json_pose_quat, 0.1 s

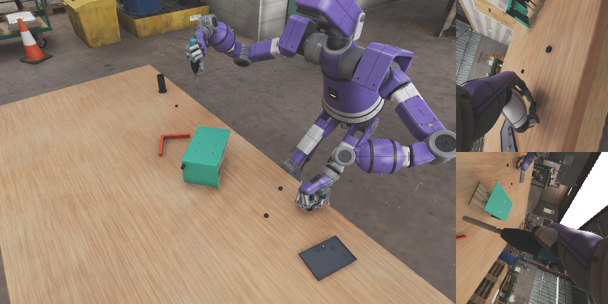R 567 -362 355, 94 -6 -34, 6 100 0, 0, tips 65 96 78, 21 36 85, 5 31 77, -12 23 56. L 482 292 7, 26 38 -89, -86 52 -2, 4, tips 18 -33 107, 19 -59 108, 7 -45 63, -10 -43 56. Base. Camera 1108 654 845, -46 -61 -65, -80 60 0
{"right": {"position": [0.567, -0.362, 0.355], "rotation": [0.574, 0.025, 0.818, -0.019], "gripper": 0.000, "thumb": [0.065, 0.096, 0.078], "index": [0.021, 0.036, 0.085], "middle": [0.005, 0.031, 0.077], "ring": [-0.012, 0.023, 0.056]}, "left": {"position": [0.482, 0.292, 0.007], "rotation": [0.212, -0.480, 0.845, 0.106], "gripper": 0.004, "thumb": [0.018, -0.033, 0.107], "index": [0.019, -0.059, 0.108], "middle": [0.007, -0.045, 0.063], "ring": [-0.010, -0.043, 0.056]}, "base": [0.000, 0.000, 0.000]}

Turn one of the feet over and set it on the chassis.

{"right": {"position": [0.566, -0.362, 0.356], "rotation": [0.571, 0.025, 0.820, -0.019], "thumb": [0.064, 0.095, 0.080], "index": [0.021, 0.035, 0.076], "middle": [0.005, 0.033, 0.069], "ring": [-0.011, 0.027, 0.051]}, "left": {"position": [0.480, 0.291, 0.006], "rotation": [0.140, -0.489, 0.858, 0.066], "gripper": 0.000, "thumb": [0.018, -0.040, 0.102], "index": [0.019, -0.051, 0.104], "ring": [-0.010, -0.042, 0.056]}}
